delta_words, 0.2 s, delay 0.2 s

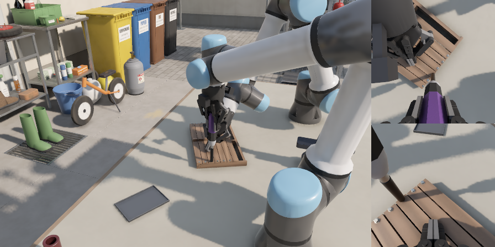R 84 642 1031, -42 77 -47, -75 -1 67, 0. L 86 507 956, 2 100 1, 67 0 -74, 27. Camera 1454, -1 47 88, 100 2 0

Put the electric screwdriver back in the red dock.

R down 19 tipaway 1 tipright 1 L right 1 down 1 near 1 cw 17 close 9
